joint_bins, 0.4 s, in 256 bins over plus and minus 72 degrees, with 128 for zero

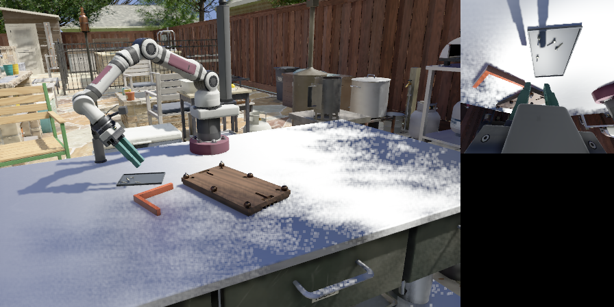R joints 67 58 70 -5 97 12, 252 -334 80, 22 56 -80, -88 47 9, 27. Camera 1343 -471 444, -88 37 -31, 40 92 -3

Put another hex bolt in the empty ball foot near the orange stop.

140 158 86 118 164 103 96
